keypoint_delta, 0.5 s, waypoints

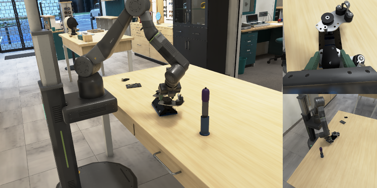R 107 522 1317, -14 77 62, 98 0 21, 58. Base. Camera 619, -2 35 94, 100 7 0

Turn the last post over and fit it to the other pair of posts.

R501479508495501495494500502 B500500500
